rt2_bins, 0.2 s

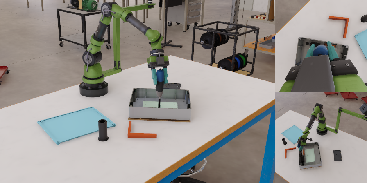R 505 18 200, 40 -24 -88, -50 -87 1, 42. Camera 1523 -1155 803, -65 65 -39, 71 71 0

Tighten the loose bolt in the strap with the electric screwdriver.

0 127 129 123 128 128 128 251
